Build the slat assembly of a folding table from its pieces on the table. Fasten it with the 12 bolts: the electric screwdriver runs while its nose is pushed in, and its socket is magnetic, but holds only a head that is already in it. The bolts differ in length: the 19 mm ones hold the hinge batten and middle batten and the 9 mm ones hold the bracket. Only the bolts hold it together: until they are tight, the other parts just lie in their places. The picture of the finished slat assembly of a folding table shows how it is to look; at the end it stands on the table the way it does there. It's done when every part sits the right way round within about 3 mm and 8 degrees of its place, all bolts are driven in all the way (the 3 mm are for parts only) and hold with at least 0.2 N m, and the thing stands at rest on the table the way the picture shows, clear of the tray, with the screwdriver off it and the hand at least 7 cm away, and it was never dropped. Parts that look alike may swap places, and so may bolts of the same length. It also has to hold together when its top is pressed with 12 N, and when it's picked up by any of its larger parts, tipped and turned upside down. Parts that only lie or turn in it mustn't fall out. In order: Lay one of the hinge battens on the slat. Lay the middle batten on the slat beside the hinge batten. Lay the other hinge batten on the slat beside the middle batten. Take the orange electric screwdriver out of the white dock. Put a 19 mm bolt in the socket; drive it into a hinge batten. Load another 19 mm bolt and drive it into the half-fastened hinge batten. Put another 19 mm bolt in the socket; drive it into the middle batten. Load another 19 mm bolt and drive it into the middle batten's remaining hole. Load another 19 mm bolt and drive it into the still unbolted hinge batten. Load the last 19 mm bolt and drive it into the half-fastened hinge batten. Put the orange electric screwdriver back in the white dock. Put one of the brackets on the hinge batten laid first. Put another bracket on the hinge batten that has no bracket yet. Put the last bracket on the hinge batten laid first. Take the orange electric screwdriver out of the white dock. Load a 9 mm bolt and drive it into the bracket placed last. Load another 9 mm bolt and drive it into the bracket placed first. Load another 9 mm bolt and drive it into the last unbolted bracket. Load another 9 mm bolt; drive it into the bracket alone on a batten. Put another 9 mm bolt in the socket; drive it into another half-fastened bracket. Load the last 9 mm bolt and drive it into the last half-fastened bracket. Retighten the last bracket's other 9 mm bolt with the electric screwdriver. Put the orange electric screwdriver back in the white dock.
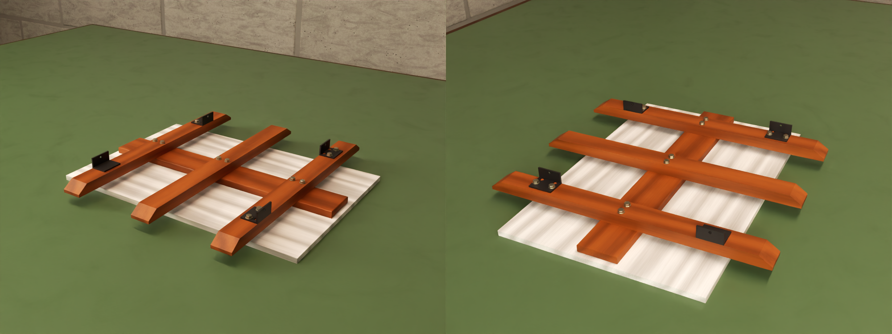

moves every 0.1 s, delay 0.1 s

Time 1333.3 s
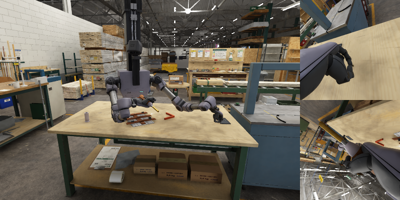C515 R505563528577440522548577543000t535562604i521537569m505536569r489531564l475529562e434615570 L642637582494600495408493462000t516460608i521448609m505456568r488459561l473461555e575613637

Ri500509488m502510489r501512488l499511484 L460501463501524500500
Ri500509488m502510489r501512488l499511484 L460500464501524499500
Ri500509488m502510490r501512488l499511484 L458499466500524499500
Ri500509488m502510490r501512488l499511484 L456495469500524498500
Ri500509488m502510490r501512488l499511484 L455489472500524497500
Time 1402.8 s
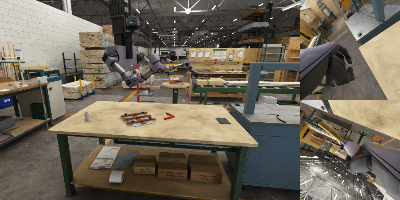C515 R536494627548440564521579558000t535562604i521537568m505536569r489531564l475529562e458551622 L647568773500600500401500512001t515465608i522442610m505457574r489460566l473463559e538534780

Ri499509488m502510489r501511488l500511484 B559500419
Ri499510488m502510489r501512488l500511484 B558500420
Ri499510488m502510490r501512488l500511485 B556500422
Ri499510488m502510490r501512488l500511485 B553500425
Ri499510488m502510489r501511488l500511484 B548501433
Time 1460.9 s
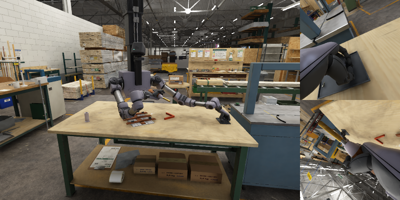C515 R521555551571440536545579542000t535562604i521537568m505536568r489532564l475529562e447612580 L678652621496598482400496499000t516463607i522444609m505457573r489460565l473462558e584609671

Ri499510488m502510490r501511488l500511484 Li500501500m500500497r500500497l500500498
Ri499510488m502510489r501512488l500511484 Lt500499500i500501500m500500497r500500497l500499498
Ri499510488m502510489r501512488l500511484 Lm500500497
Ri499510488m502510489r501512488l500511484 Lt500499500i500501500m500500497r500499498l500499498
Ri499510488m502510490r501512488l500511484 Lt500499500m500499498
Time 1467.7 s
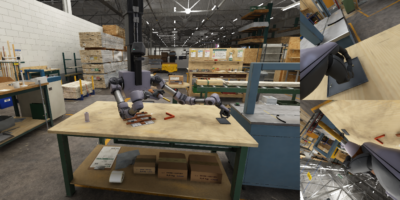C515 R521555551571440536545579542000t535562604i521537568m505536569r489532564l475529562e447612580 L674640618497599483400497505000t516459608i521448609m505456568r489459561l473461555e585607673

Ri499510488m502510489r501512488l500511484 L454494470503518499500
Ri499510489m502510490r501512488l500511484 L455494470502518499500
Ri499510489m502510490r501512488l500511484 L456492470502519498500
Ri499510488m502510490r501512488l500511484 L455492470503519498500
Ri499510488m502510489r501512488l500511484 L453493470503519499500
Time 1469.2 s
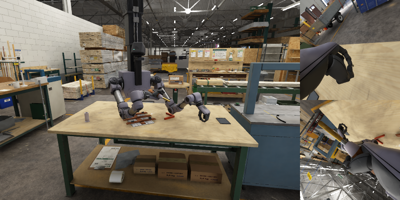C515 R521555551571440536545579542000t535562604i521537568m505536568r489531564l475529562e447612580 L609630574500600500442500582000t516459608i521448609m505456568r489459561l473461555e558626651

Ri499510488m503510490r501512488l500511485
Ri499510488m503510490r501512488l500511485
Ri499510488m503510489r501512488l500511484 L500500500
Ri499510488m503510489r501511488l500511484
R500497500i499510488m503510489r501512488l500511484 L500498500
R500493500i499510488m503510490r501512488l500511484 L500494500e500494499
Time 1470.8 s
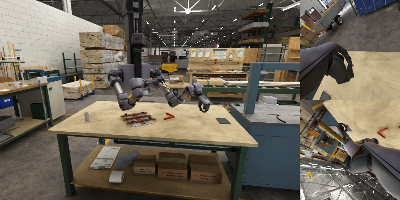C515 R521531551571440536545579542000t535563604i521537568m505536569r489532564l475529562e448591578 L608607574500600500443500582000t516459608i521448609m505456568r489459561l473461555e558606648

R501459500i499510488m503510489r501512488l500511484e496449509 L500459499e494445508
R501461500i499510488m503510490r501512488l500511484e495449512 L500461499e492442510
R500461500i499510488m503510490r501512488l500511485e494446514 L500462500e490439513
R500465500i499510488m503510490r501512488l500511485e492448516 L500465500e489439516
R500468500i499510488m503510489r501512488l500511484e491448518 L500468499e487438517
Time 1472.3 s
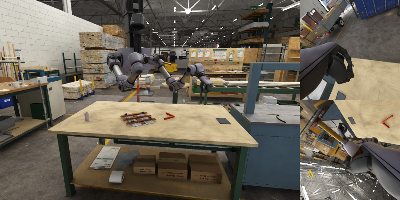C515 R521493552571440536545579542000t535562604i521537568m505536568r489531564l475529562e448553578 L608569574500600500443500582000t516459608i521448609m505456568r489459561l473461555e558568648

Ri499510488m503510490r501512488l500511484
Ri499510488m503510489r501511488l500511484
Ri499510488m503510489r501512488l500511484 B498500502
Ri499510488m503510489r501512488l500511484 B493499510
R500499500i499510488m503510490r501512488l500511484 B485499522
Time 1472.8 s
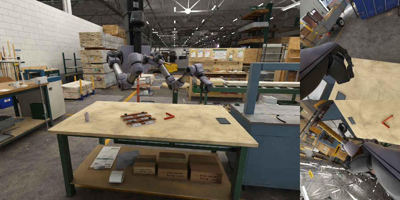C515 R521494552571440536545579542000t535562604i521537568m505536568r489531564l475529562e448552580 L608569574500600500443500582000t516459608i521448609m505456568r489459561l473461555e557566650

Ri499510488m503510490r501512488l500511484 B476497536
Ri499510488m503510490r501512488l500511485 B468496547
Ri499510488m503510489r501512488l500511485 B460495558
Ri499510488m503510489r501512488l500511484 B454494567
Ri499510488m503510489r501511488l500511484 B450493573
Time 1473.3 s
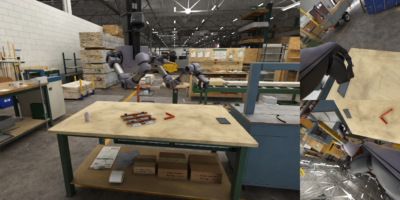C515 R530493572566440546539579548000t535562604i521537568m505536569r489532564l475529562e453552590 L613569605500600500433500574000t516459608i521448609m505456568r489459561l473461555e552566674

Ri499510488m503510490r501512488l500511484 B448492578
Ri499510488m503510490r501512488l500511484 B444492583
Ri499510488m503510490r501512488l500511484 B444491583
Ri499510488m503510489r501512488l500511484 B445492581
Ri499510488m503510489r501511488l500511484 B449492576
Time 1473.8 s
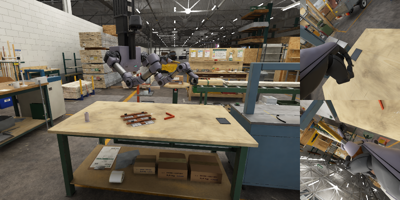C515 R538494617550440562524579557000t535562604i521537568m505536569r489532564l475529562e459552613 L609569673500600500415500553000t516459608i521448609m505456568r489459561l473461555e531566722

Ri499510488m503510489r501511488l500511485 B451493573
Ri499510488m503510490r501512488l500511485 B456494566
Ri499510488m503510490r501512488l500511484 B463495554
Ri499510488m503510490r501511488l500511484 B471496543
Ri499510488m503510489r501511488l500511484 B479497531
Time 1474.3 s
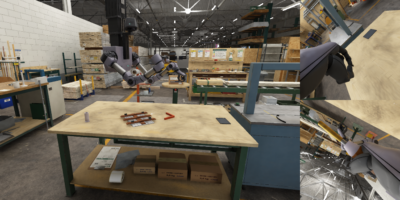C515 R534494658534440572510579561000t535563604i521537568m505536569r489532564l475529562e459552634 L589569729500600500405500530000t516459608i521448609m505456568r489459561l473461555e502566757

Ri499510488m503510489r501511488l500511484 B487499520
Ri499510488m503510489r501512488l500511484
Ri499510488m503510489r501512488l500511485
Ri499510488m503510490r501512488l500511485
Ri499510488m503510490r501511488l500511484
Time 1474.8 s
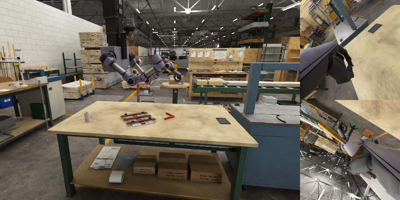C515 R532494667529440574506579561000t535563604i521537568m505536568r489532564l475529562e459552640 L582569742500600500403500524000t516459608i521448609m505456568r489459561l473461555e494566765

Ri499510488m503510490r501511488l500511484
Ri499510488m503510489r501511488l500511484
Ri499510488m503510489r501512488l500511484
Ri499510488m503510489r501512488l500511484
Ri499510488m503510489r501512488l500511485
Ri499510488m503510490r501512488l500511485
Ri499510488m503510490r501511488l500511484
Ri499510488m503510489r501511488l500511484
Ri499510488m503510489r501511488l500511484
Ri499510488m503510489r501512488l500511484
Ri499510488m503510490r501512488l500511484
R499506501500500502500i499510488m503510490r501512488l500511485 L497503496498501501500
R497519503501500504500i499510488m503510490r501512488l500511485 L492508489495502502500
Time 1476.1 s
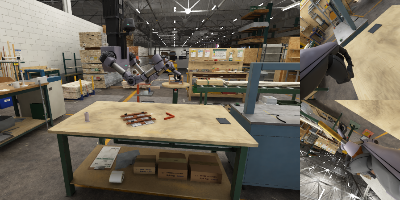C515 R532494667529440574506579561000t535562604i521537568m505536568r489532564l475529562e459552639 L583569742500600500403500524000t516459608i521448609m505456568r489459561l473461555e494566764

R494534505503500507500i499510488m503510489r501511488l500511484 L485516481491503503500
R491544507504500510500i499510488m503510489r501511488l500511484 L480522474487505504500
R488550508505500511500i499510488m503510489r501511488l500511484 L478526468484506505500
R486552507505500511500i499510488m503510489r501512488l500511484 L477527467483506505500
R486553506505500511500i499510488m503510490r501512488l500511484 L477528466483506505500
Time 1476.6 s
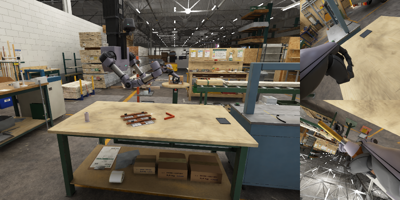C515 R529511669537440571496575566000t535563604i521537568m505536568r489532564l475529562e450563645 L575578731494598483405500531000t516459608i521448609m505456568r489459561l473461555e487571765

R487554506504499512500i499510488m503510490r501512488l500511485 L477528466483506505500
R488553508504499512500i499510488m503510490r501512488l500511485 L478528466483506505500
R488553509504500512500i499510488m503510489r501511488l500511484 L477528465483506505500
R487553509505500511500i499510488m503510489r501511488l500511484 L475529464484506505500
R487553507505500511500i499510488m503510489r501511488l500511484 L476531465484506505500
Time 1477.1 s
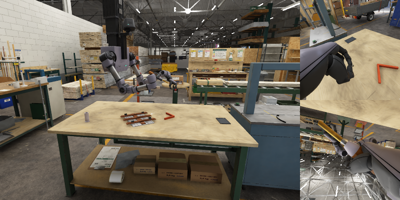C515 R523539673549442565482567572000t535563604i521537568m505536569r489532564l475529562e434575652 L563592712483589457409502541000t516459608i521448609m505456568r489459561l473461555e476578765

R488552506504500512500i499510488m503510489r501512488l500511484 L478531465483506505500
R490549506504500512500i499510488m503510489r501512488l500511485 L479530466483506505500
R490550506504500512500i499510488m503510490r501512488l500511485 L478529465484506505500
R488552505504500512500i499510488m503510490r501511488l500511484 L476530465484506505500
R490549505504500510500i499510488m503510490r501511488l500511484 L475531465484506505500
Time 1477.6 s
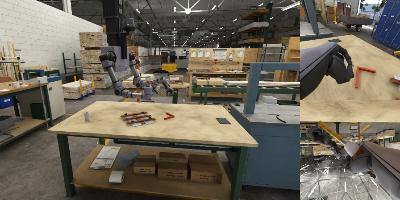C515 R517565676560447560470555578000t535563604i521537568m505536568r489532564l475529562e422581657 L551606693470571437413507549000t516459608i521448609m505456568r489459561l473461555e467581760

R498540504503500507500i499510488m503510489r501511488l500511484 L476531466484505505500
R505527503501500505500i499510489m503510489r501512488l500511485 L478530466484505505500
R506512501i499510489m503510489r501512488l500511485 L479529467484506505500
R503502500i499510488m503510489r501511488l500511484 L478522472486505505500
Rt500503498i499509488m503510489r501511488l500511484 L477505481491503503500
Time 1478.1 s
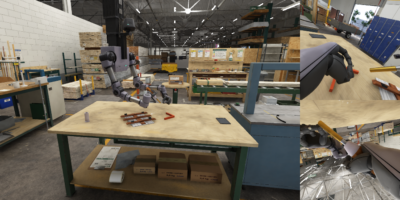C515 R516584678566451558465547581000t535563604i521537568m505536568r489532564l475529562e420582658 L538621675457548423418514555000t516459608i521448609m505456568r489459561l473461555e466581753

Ri499509488m503510490r501511488l500511484 L481495490495502501500
Ri499510488m503510490r501511488l500511485 L490495496
Ri499510489m503510490r501512488l500511485
Ri499510489m503510489r501511488l500511484 L501499500
Ri499510488m503510489r501511488l500511484
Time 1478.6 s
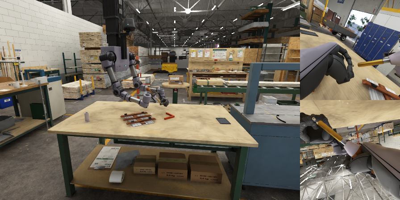C515 R516583677566451558464548580000t535563603i521537568m505536569r489532564l475529562e420582658 L531621669453539421419517556000t516459608i521448609m505456568r489459561l473461555e463582751

Ri499509488m503510489r501511488l500511484
Ri499509488m503510489r501511488l500511485
Ri499510488m503510490r501512488l500511485
Ri499510488m503510490r501512488l500511485
Ri499510488m503510490r501511488l500511484
Ri499510488m503510489r501511488l500511484
Ri499510488m503510489r501511488l500511484
Ri499510488m503510489r501512488l500511485
Ri499510488m503510489r501512488l500511485
Ri499510488m503510490r501511488l500511484
Ri499510488m503510490r501511488l500511484
Ri499510488m503510490r501511488l500511484
Ri499510488m503510489r501512488l500511485
Ri499510488m503510489r501512488l500511485
Ri499510488m503510489r501511488l500511485
Ri499510488m503510489r501511488l500511484
Ri499510489m503510490r501511488l500511484
Ri499510489m503510490r501512488l500511484
Ri499510488m503510490r501512488l500511485
Ri499509488m503510489r501511488l500511485
Ri499509488m503510489r501511488l500511484
Ri499509488m503510489r501511488l500511484
Ri499510488m503510489r501512488l500511484
Ri499510488m503510490r501512488l500511485
Ri499510489m503510490r501512488l500511485
Ri499510489m503510490r501511488l500511485
Ri499510488m503510489r501511488l500511484
Ri499509488m503510489r501511488l500511484
Ri499509488m503510489r501511488l500511484
Ri499510488m503510489r501512488l500511485
Ri499510488m503510489r501512488l500511485
Ri499510488m503510490r501512488l500511485
Ri499510488m503510490r501511488l500511484
Ri499510488m503510490r501511488l500511484
Ri499510488m503510489r501511488l500511484
Ri499510488m503510489r501512488l500511485
Ri499510488m503510489r501512488l500511485
Ri499510488m503510489r501512488l500511485
Ri499510488m503510490r501511488l500511484
Ri499510488m503510490r501511488l500511484
Ri499510488m503510490r501512488l500511484
Ri499510488m503510489r501512488l500511485 Lt500498500
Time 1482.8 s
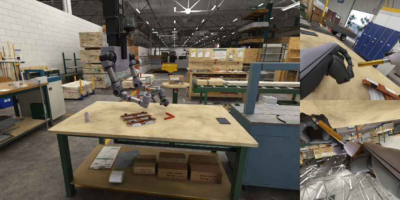C515 R516583677566452558464548580000t535563603i521537568m505536569r489532564l475529562e420582658 L531621669453539421419517556000t516459608i521448609m505456568r489459561l473461555e463582751

Ri499510489m503510489r501512488l500511485
Ri499510489m503510489r501511488l500511485
Ri499510488m503510489r501511488l500511484
Ri499509488m503510489r501511488l500511484
Ri499509488m503510490r501512488l500511484
Ri499510488m503510490r501512488l500511485
Ri499510488m503510490r501512488l500511485
Ri499510488m503510489r501511488l500511485
Ri499510488m503510489r501511488l500511484
Ri499510488m503510489r501511488l500511484
Ri499510488m503510489r501512488l500511484
Ri499510489m503510490r501512488l500511485
Ri499510489m503510490r501512488l500511485
Ri499510488m503510490r501512488l500511485
Ri499509488m503510489r501511488l500511484
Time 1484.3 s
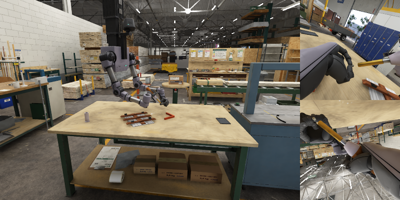C515 R516583677566452558464548580000t535563603i521537568m505536569r489532564l475529562e420582658 L531621669453539421419517556000t516459608i521448609m505456568r489459561l473461555e463582751

Ri499509488m503510489r501511488l500511484
Ri499509488m503510489r501511488l500511484
Ri499510488m503510489r501512488l500511485
Ri499510488m503510490r501512488l500511485
Ri499510488m503510490r501512488l500511485
Ri499510488m503510490r501512488l500511484
Ri499510488m503510489r501511488l500511484
Ri499510488m503510489r501511488l500511484
Ri499510489m503510489r501512488l500511485
Ri499510489m503510490r501512488l500511485
Ri499510488m503510490r501512488l500511485
Ri499509488m503510489r501511488l500511484
Ri499509488m503510489r501511488l500511484
Ri499510488m503510489r501512488l500511484
Ri499510488m503510490r501512488l500511485
Ri499510488m503510490r501512488l500511485
Ri499510488m503510490r501512488l500511484
Ri499510488m503510489r501511488l500511484
Ri499510488m503510489r501511488l500511484
R501499498503503501500i499510489m503510489r501512488l500511485 L498498499495499496500
R503499495507508501500i499510489m503510490r501512488l500511485 L496496499487498488500
R503499494510512500500i499510488m503510490r501512488l500511485 L494496499481497483500
R503499495511513500500i499509488m503510489r501511488l500511484 L494496499479496481500
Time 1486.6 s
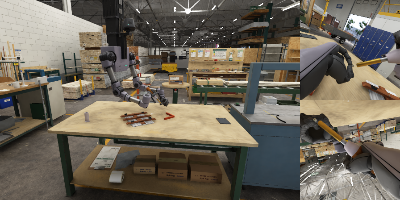C515 R517583676569449552468544584000t535563603i521537568m505536568r489532564l475529562e418582659 L530620668457536417420527554000t516459608i521448609m505456568r489459561l473461555e463582753

R503499496509510501500i499509488m503510489r501511488l500511484 L497496499483496485500
R502499498504505501500i499510488m503510489r501512488l500511484 Lt501498499
R501499499i499510489m503510490r501512488l500511485
Ri499510489m503510490r501512488l500511485
Ri499510489m503510490r501512488l500511485
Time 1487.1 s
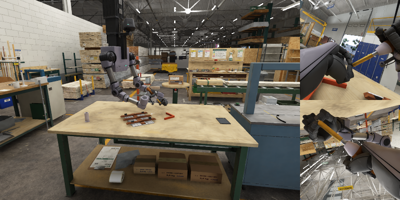C515 R518583674575444536480533592000t535563603i521537568m505536568r489532564l475529562e415583663 L529619668467525409426553542000t516459608i521448609m505456568r489459561l473461555e466581754

R500500500500500500500i499509488m503510489r501511488l500511484
Ri499509488m503510489r501511488l500511484
Ri499509488m503510489r501512488l500511484
Ri499510488m503510490r501512488l500511485
Ri499510489m503510490r501512488l500511485
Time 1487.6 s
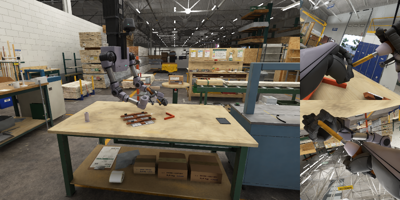C515 R517583674575444536480533592000t535563603i521537568m505536568r489532564l475529562e415583663 L529619668467525409426553542000t516459608i521448609m505456568r489459561l473461555e466581754

Ri499510489m503510490r501512488l500511485
Ri499510488m503510489r501512488l500511484 L500499499
Ri499509488m503510489r501512488l500511484 L499499499499500499500
Ri499509488m503510489r501512488l500511484
Ri499510489m503510490r501512488l500511485
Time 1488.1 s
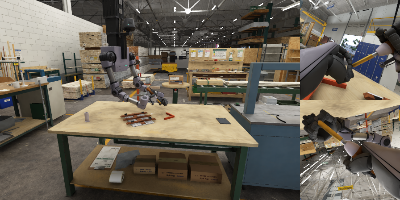C515 R517583674575444536480533592000t535563603i521537568m505536568r489532564l475529562e415583663 L529619668467525409426553541000t516459608i521448609m505456568r489459561l473461555e466581754

Ri499510489m503510490r501512488l500511485 L500499499
Ri499510489m503510490r501512488l500511485 L501498499
Ri499510488m503510490r501512488l500511484 L500498498502499505500
Ri499510488m503510490r501512488l500511484 L498500499504497511500
Ri499510488m503510489r501512488l500511484 L497502500505495516500
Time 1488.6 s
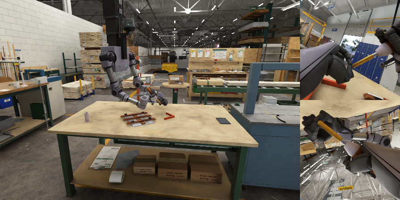C515 R518583674575444536480533592000t535563603i521537568m505536569r489532564l475529562e414583663 L529618667467525409425552541000t515459608i521448609m505456568r489459561l473461555e466581754

Ri499510489m503510489r501512488l500511485 L497502501505495517500
Ri499510489m503510490r501512488l500511485 L498501501504496513500
Ri499510489m503510490r501512488l500511485
Ri499509488m503510490r501512488l500511484 L501502499
Ri499509488m503510490r501512488l500511484 L502502499
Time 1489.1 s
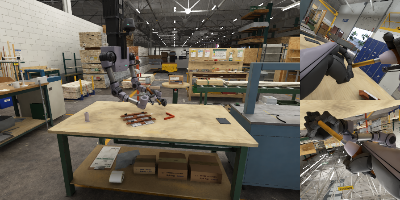C515 R517583674575444536480533592000t535563603i521537568m505536568r489532564l475529562e414583663 L528619668467524409413531539000t516459608i521448609m505456568r489459561l473461555e457584754

Ri499510488m503510489r501512488l500511484 L503502499
Ri499510489m503510490r501512488l500511485 L503503500
Ri499510489m503510490r501512488l500511485 L503504500
Ri499510489m503510490r501512488l500511485 L503503500t501497499i500505497
Ri499510489m503510489r501512488l500511484 L502502500t500496498i500503498r500499499
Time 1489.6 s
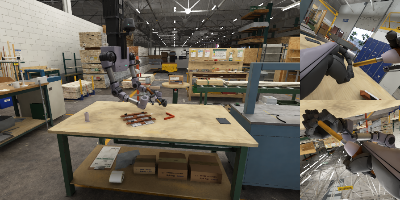C515 R518583674574444536480533592000t535563603i521537568m505536568r489532564l475529562e415583663 L529620668467524408413531539000t516459608i521449608m505456568r489459561l473461555e459583754

Ri499509488m503510489r501511488l500511484 Lt500496498i500503498m500500499l500500499
Ri499509488m503510489r501511488l500511484 Lt500495498i500504498m500500498r500499498
Ri499509488m503510490r501512488l500511485 Lt500495498m500499498l500499498
Ri499510489m503510490r501512488l500511485 Lt501494497i500505497m500499498r500500498
Ri499510489m503510490r501512488l500511485 Lt501493497i500506497m500499498r500499498
Ri499510489m503510490r501512488l500511484 Lt501493496i499507496l500500499
Ri499509488m503510489r501512488l500511484 Lt501492496i499508496m500500498r500499498
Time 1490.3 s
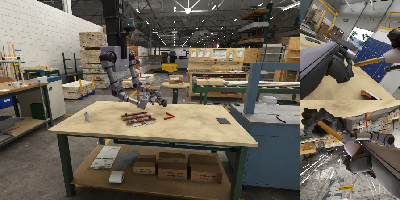C515 R518583674574444536480533592000t535563603i521537568m505536569r489532564l475529562e415583663 L530620668467524409413531539000t516457607i521449608m505455565r488458558l472460553e460583754

Ri499509488m503510489r501512488l500511484 Li499508495l500499499
Ri499509488m503510489r501512488l500511485 Ll500499499
Ri499510489m503510490r501512488l500511485 Lt501495497i500505497
Ri499510489m503510490r501512488l500511485 Lt501496498i500504498m500500501r500501501l500501501
Ri499510489m503510490r501512488l500511484 Lm500500502r500501502
Ri499509488m503510489r501512488l500511484 Lt501495498
Ri499509488m503510489r501512488l500511484 Lt501497498i500503498m500501502r500500502l500501501
Ri499509488m503510490r501512488l500511485 Lm500501502r500501502l500501502
Ri499510489m503510490r501512488l500511485 Lt501496498i500504498m500501502
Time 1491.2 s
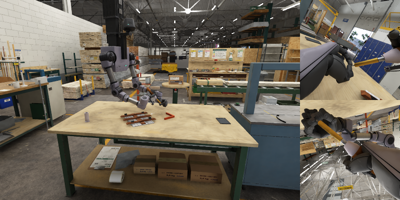C515 R518583674574444536480533592000t535563603i521537568m505536568r489532564l475529562e415583663 L530620668467524409413531539000t516457608i521450609m505456566r488458559l473461553e460583754

Ri499510489m503510490r501512488l500511485 Ll500500501
Ri499510489m503510490r501512488l500511484 Li500503498m500500501r500500501
Ri499509488m503510489r501512488l500511484 Lt501497498l500500501
Ri499509488m503510489r501512488l500511484 Lm500500501r500500501
Ri499509488m503510489r501512488l500511485
Ri499510489m503510490r501512488l500511485 Lt501496498i500504498
Ri499510489m503510490r501512488l500511485
Ri499510489m503510490r501512488l500511484 Li500503498
Ri499509488m503510490r501512488l500511484
Ri499509488m503510490r501512488l500511484
Ri499510488m503510489r501512488l500511485
Ri499510489m503510489r501512488l500511485 Li500504498
Ri499510489m503510489r501512488l500511485 Lt501495498m500500499r500500499l500500499
Ri499510489m503510490r501512488l500511484 Li500505497
Ri499509488m503510490r501512488l500511484 Lt501497498i500503498
Ri499509488m503510490r501512488l500511485 Li500504498
Ri499510488m503510490r501512488l500511485 Lm500500501r500500501l500500501
Ri499510489m503510490r501512488l500511485
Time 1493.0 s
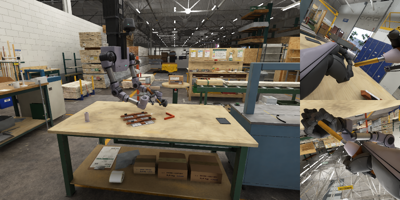C515 R518583674574444536480533592000t535563603i521537568m505536568r489532564l475529562e415583663 L530620668467524409413531539000t516457608i521450609m505457567r488459560l473462554e460583754

Ri499510489m503510489r501512488l500511484
Ri499510489m503510489r501512488l500511484
Ri499509488m503510489r501512488l500511484
Ri499509488m503510490r501512488l500511485
Ri499510488m503510490r501512488l500511485
Ri499510489m503510490r501512488l500511485
Ri499510489m503510490r501512488l500511484
Ri499510489m503510490r501512488l500511484
Ri499510488m503510489r501512488l500511484
Ri499509488m503510489r501512488l500511485 Lt501497499i500502499m500500501r500500501
Ri499510488m503510489r501512488l500511485 Lt500502500i500497500m500500503r500501503l500501502
Ri499510489m503510490r501512488l500511485 Lt500507500i501493500m500500505r500501504l500501504
Ri499510489m503510490r501512488l500511484 Lt500509501i501491501m500500505r500501504
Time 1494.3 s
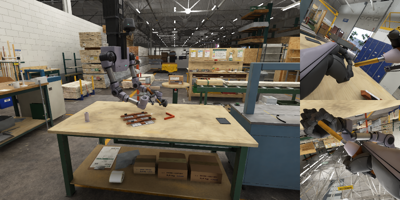C515 R518583674575444536480533592000t535563603i521537568m505536568r489532564l475529562e415583663 L530620668467524409413531539000t516458608i521449609m505457570r489460563l473462556e460583754

Ri499510489m503510490r501512488l500511484
Ri499509488m503510490r501512488l500511485
Ri499509488m503510489r501512488l500511485 Lt500501500
Ri499509488m503510489r501512488l500511485
R496493501i499510488m503510489r501512488l500511484 L505500508501499500500
R488485501i499510489m503510490r501512488l500511484 L512500520502498500500
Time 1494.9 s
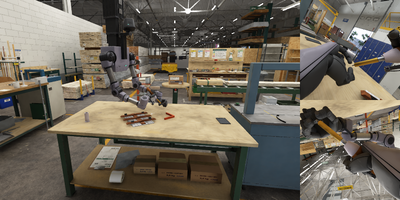C515 R518583674574444536480533592000t535563603i521537568m505536568r489532564l475529562e415583663 L530620668467524409413531539002t516466609i522441610m505457574r489460566l473462559e460583754

R478487504500499506500i499510489m503510490r501512488l500511485 L517495533505497500500
R471498507499498515500i499510489m503510490r501512488l500511485 L517488541508496501500
R468510509498496523500i499509488m503510490r501512488l500511485 L517483546510494502500
R471517511498496526500i499509488m503510489r501512488l500511484 L517483547511493502500
R474520512498495527500i499509488m503510489r501512488l500511484 L520484546511493501500
